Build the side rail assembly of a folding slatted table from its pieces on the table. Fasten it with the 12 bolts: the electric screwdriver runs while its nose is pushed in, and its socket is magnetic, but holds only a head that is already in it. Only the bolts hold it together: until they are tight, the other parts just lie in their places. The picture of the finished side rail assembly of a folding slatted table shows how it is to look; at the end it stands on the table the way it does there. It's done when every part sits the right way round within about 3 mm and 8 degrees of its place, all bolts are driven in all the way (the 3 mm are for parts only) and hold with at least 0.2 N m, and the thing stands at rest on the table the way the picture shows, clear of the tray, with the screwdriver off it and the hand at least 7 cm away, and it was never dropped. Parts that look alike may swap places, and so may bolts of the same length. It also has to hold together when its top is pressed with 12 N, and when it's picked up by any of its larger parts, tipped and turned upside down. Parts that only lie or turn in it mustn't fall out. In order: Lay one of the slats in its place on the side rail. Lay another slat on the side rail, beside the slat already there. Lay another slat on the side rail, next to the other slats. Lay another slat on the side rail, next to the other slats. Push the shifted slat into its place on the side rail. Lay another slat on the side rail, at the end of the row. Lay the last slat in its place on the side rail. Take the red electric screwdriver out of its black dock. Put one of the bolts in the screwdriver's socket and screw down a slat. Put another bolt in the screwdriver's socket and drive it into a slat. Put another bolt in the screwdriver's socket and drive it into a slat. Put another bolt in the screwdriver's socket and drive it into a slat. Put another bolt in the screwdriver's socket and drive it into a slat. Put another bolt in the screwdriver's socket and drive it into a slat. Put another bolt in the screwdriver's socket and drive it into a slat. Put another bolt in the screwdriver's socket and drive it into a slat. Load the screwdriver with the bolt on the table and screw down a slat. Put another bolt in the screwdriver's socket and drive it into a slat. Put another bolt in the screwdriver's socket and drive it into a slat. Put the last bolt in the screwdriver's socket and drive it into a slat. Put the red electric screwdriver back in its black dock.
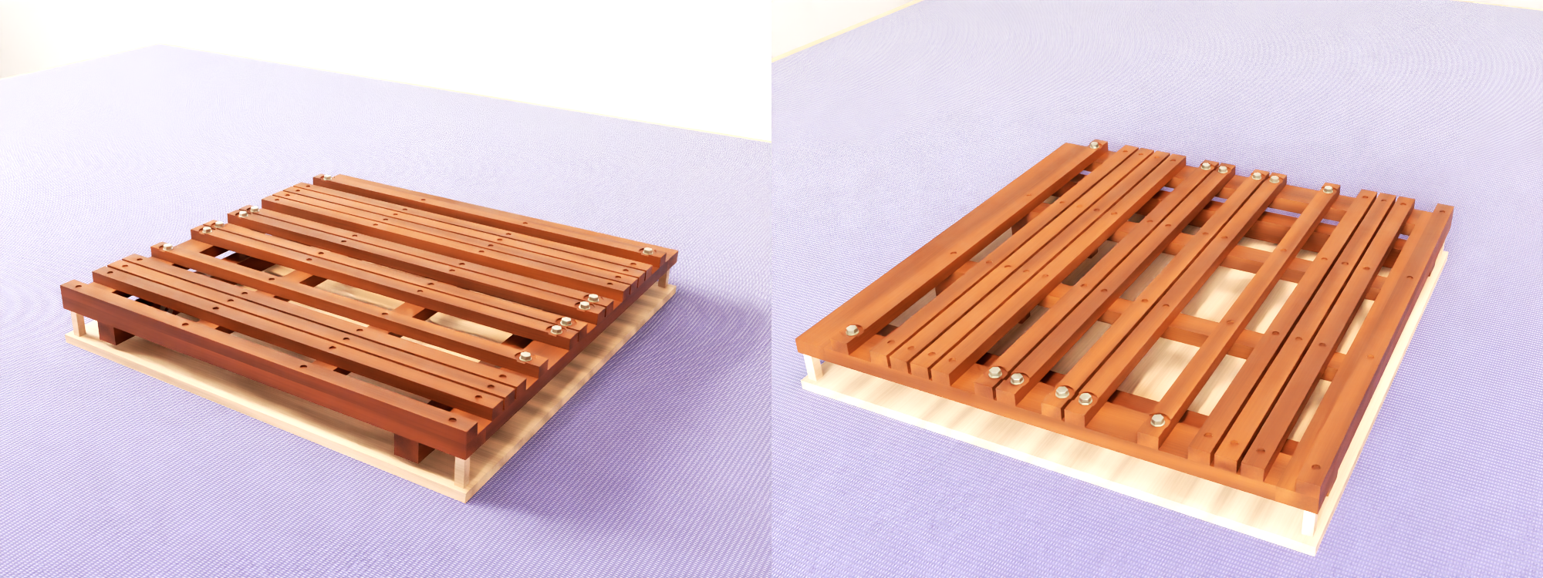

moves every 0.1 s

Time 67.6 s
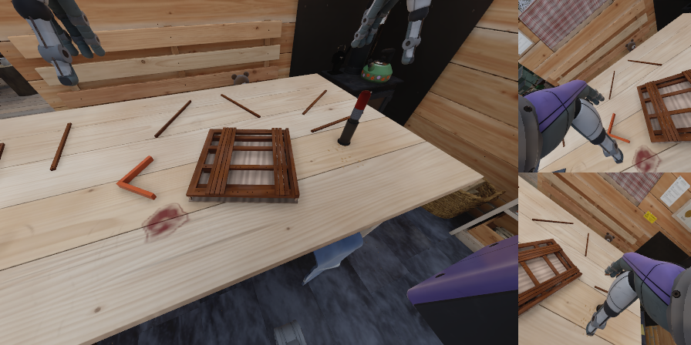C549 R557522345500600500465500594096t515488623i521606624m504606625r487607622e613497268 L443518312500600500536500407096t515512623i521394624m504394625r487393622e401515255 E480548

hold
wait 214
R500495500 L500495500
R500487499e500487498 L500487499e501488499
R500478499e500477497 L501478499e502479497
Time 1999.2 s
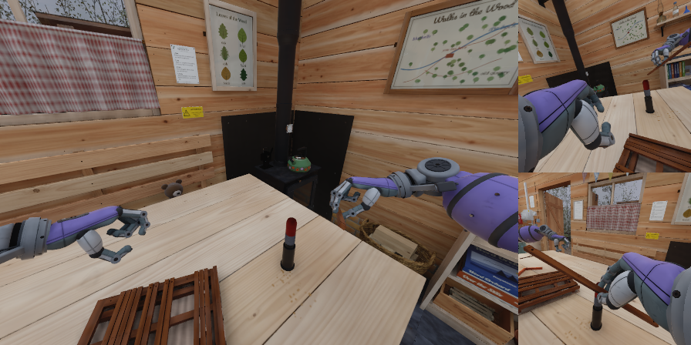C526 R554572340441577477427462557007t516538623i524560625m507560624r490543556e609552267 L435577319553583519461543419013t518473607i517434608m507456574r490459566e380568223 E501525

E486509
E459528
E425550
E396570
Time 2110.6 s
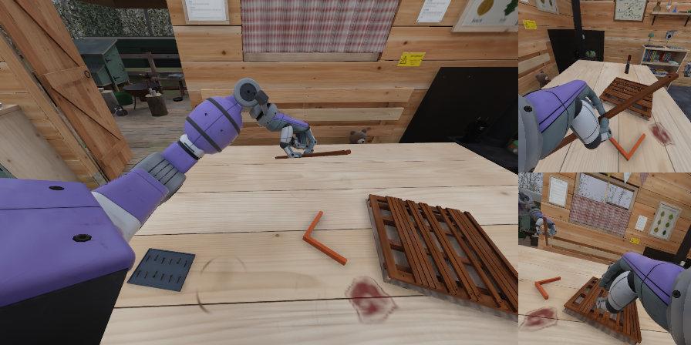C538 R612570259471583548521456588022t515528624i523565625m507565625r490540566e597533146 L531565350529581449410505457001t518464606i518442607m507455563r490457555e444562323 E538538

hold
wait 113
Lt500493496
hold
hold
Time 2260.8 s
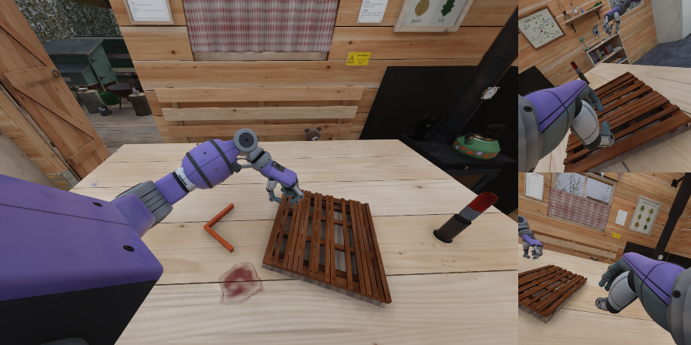C538 R610572258471583548521456587022t515528624i523565625m507565625r490540566e595534144 L519598338518597481406522525011t517472606i518434607m507456574r490460565e434576313 E538538

L475454503495475491500
L471458504492471488500
L470460505489470487500
L472461504488471488500
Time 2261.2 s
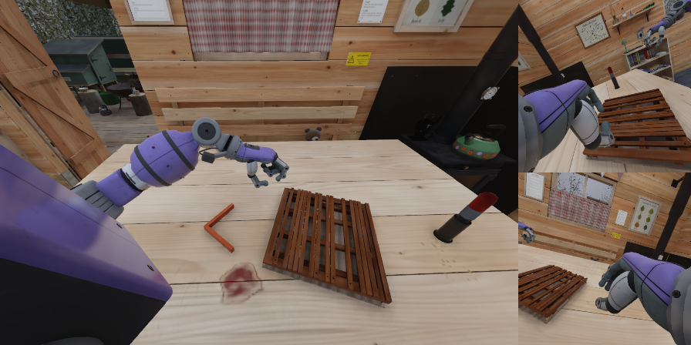C538 R610572258471583548521456587022t515528624i523565625m507565625r490540566e596534144 L508580340541589482409538481011t517472606i518434607m507456574r490460565e413569305 E538538

L477467503489476490500
L484478502491484492500
L491488502495491495500
hold
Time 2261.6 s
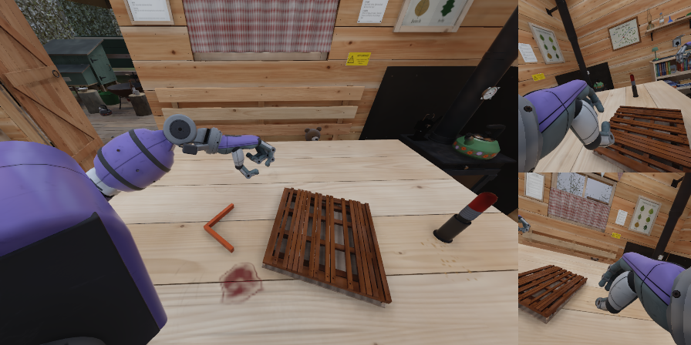C538 R610572258471583548521456587022t515528624i523565625m507565625r490540566e595534145 L503571341553583484420543459011t517472606i518434607m507456574r490460565e403567297 E538538

hold
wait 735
Rt503501500i500501500
Rt522508499i501507498m500503499r500500503
Rt543528488i500509490m499509495r499504514
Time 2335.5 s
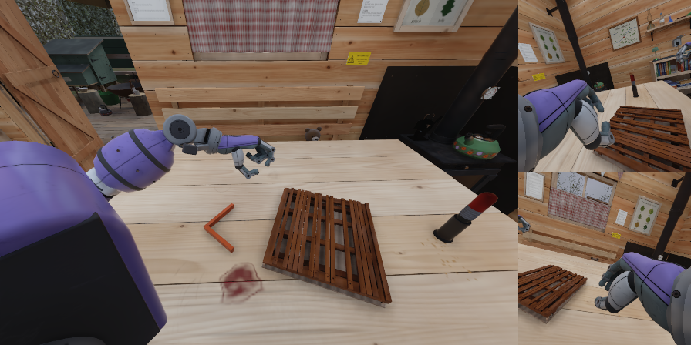C538 R610572258471583548521456587021t521530624i523567625m507566625r490540567e595534145 L503571341553583484420543459011t517472606i518434607m507456574r490460565e403567297 E538538

Rt548546472i500512483m499515490r497517529
Rt527557459i499509485m498512489r497531532
Rt508542466i500507492m499511492r498531524
Rt497525478i500504495m499506495r499519511
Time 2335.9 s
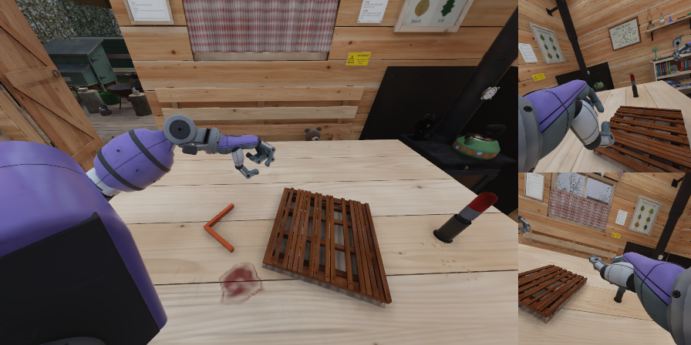C538 R610572258471583548521456587000t568586587i523578608m505580613r487567602e595534145 L503571341553583484420543459011t517472606i518434607m507456574r490460565e403567297 E538538

Rt497509493m500504498r500511504
Rt498503499i500501498
Rt498500501
Rt499500500
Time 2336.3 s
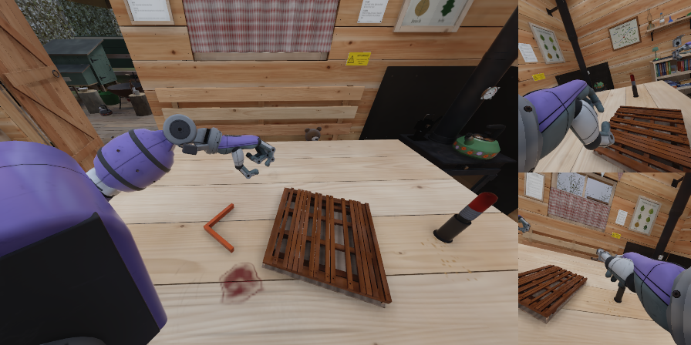C538 R610572258471583548521456587000t564595580i523580605m505584611r487578606e595534145 L503571341553583484420543459011t517472606i518434607m507456574r490460565e403567297 E538538

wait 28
E496499
E479497
E451493
E417488
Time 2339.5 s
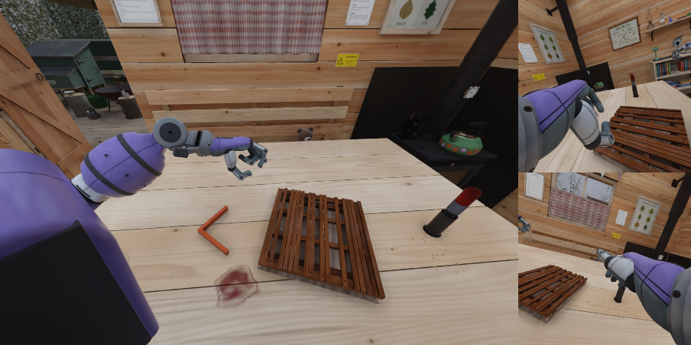C538 R609572264469583547518456588000t564595580i523580605m505584611r487578606e599535151 L497572343554583486421543456011t517472606i518434607m507456574r490460565e400568294 E534537

E387483
E364479
E353478
E353478
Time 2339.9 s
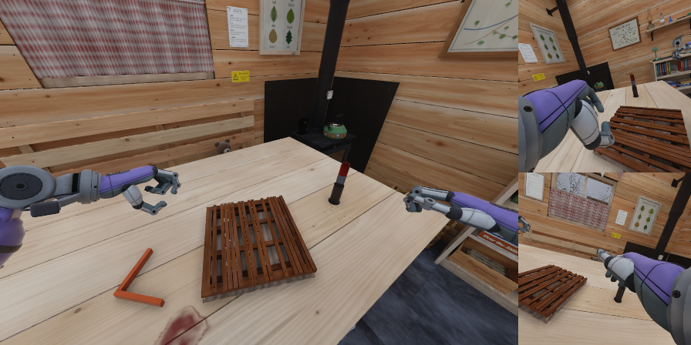C534 R582571307451583528476456587000t564595580i523580605m505584611r487578606e624533201 L447570327554583512450543425011t517472606i518434607m507456574r490460565e382566240 E504533

E368480
E393484
E427489
hold
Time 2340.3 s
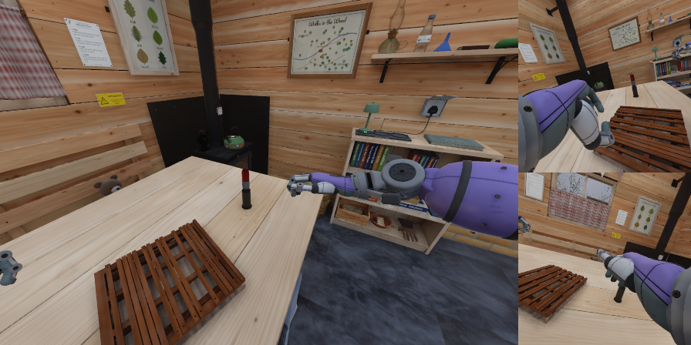C529 R527577339444583498434456561000t564595580i523580605m505584611r487578606e619540271 L402577285540583538497543410011t517472606i518434607m507456574r490460565e393572176 E475529

hold
hold
hold
hold
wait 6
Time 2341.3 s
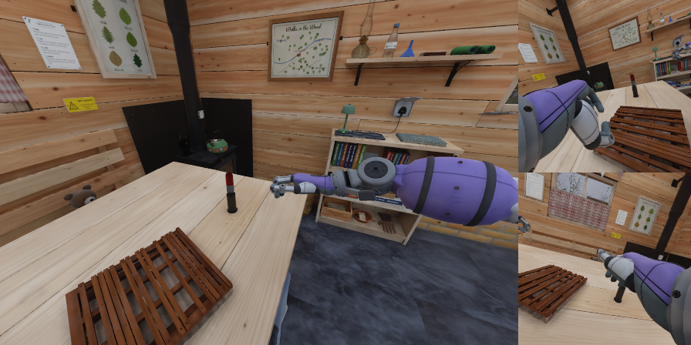C528 R517578341444583493429456555000t564595580i523580605m505584611r487578606e614540282 L397578276536583542505543410011t517472606i518434607m507456574r490460565e398573167 E472528

B499499502
B498494511
B495486524
B492478537
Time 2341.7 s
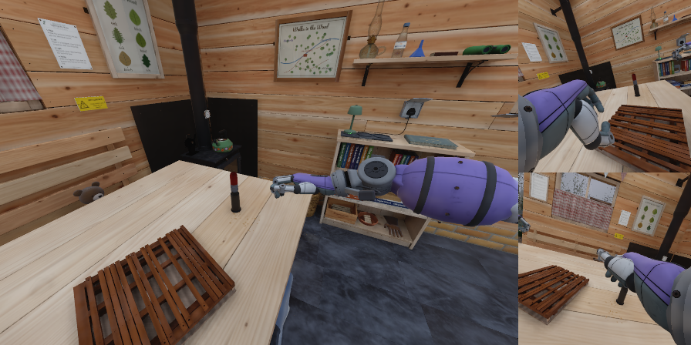C528 R516578341444583492428457554000t564595580i523580605m505584611r487578606e615540282 L398578274536583542506543410011t517472606i518434607m507456574r490460565e398573167 E472528

B490472547
B489468554
B489465558
B489466558
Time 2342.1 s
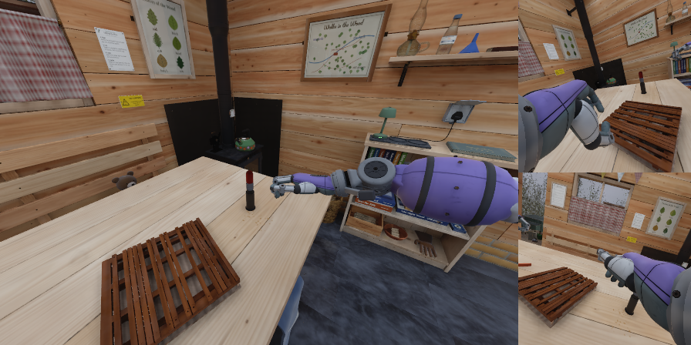C528 R516575342444583492427456553000t564595580i523580605m505584611r487578606e614538283 L398575274535583543507543410011t517472606i518434607m507456574r490460565e398570168 E472528

L500500501 B489468555
B490472548
B492478537
B495486525
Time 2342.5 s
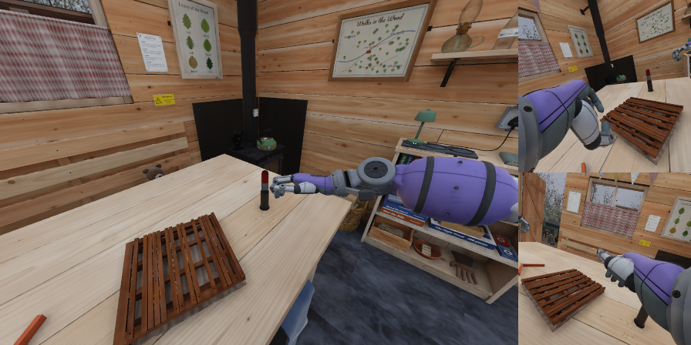C528 R521575338444583493429456555000t564595580i523580605m505584611r487578606e618538277 L401575273536583542505543410011t517472606i518434607m507456574r490460565e400570165 E472528

B498494512
hold
hold
hold
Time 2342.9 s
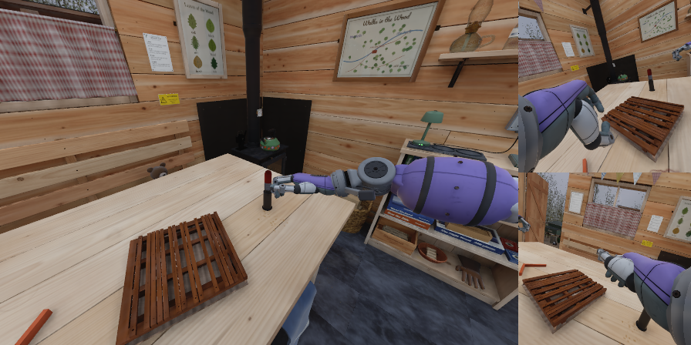C528 R521575337444583494429456556000t564595580i523580605m505584611r487578606e618538277 L401575274537583542504543410011t517472606i518434607m507456574r490460565e400570165 E472528

hold
hold
hold
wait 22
R501500502500502501500
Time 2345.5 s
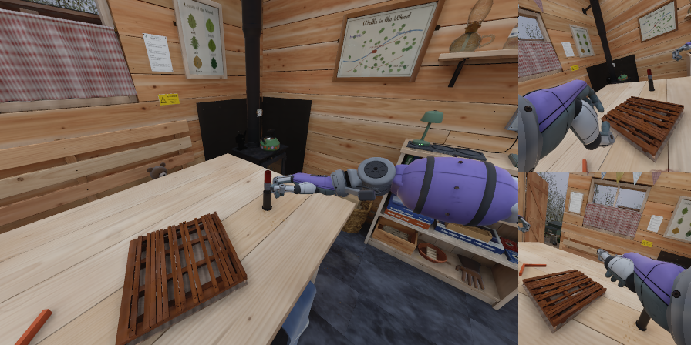C528 R521575337444583494429456555000t564595580i523580605m505584611r487578606e618538277 L401575274537583542504543410011t517472606i518434607m507456574r490460565e400570165 E472528

R503501508502508502500
R504502513503514504500
R504501514503515505500
R504501513503513505500
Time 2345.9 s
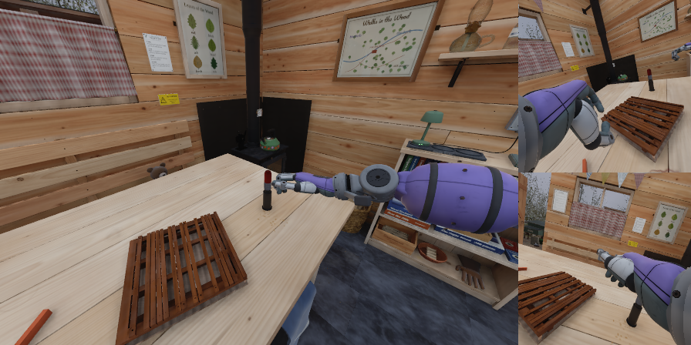C528 R519572349440580505440451564000t564595580i523580605m505584611r487578606e616534283 L398571279536583542505543410011t517472606i518434607m507456574r490460565e398567170 E472528

R504501513503513505500
R504501512503512505500
R503500510502510505500e499490502
R502500508501508504500e498487504
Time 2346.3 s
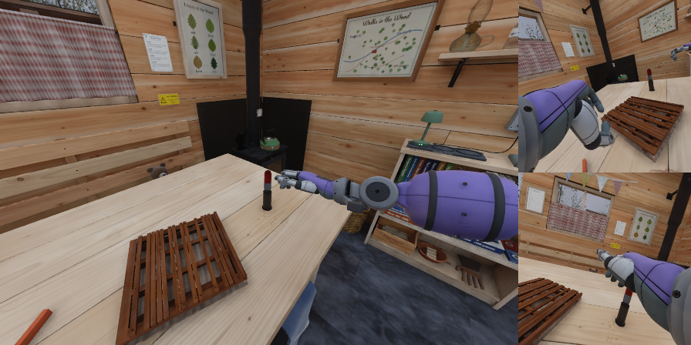C528 R520572354436575518456445571000t564595580i523580605m505584611r487578606e616532282 L398571279536583542505543410011t517472606i518434607m507456574r490460565e398566170 E472528

R502502508501507504500 Le499502500
R502504507501506504500e498497504
R502503506501506503500 Le497503500
R501499507502506504500e497495504
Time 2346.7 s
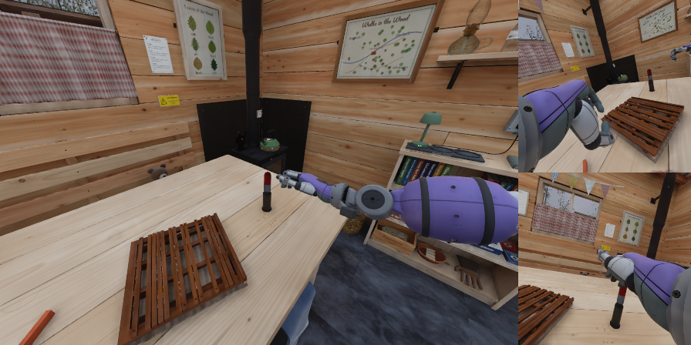C528 R518583357434571526466441574000t564595580i523580605m505584611r487578606e613541283 L395582279536583542504544410011t517472606i518434607m507456574r490460565e395576170 E472528

R501504507501506504500 Le498504500
R502498509502507504500e498498504
R504505513501511508500 Le498504500
R507502521503518515500
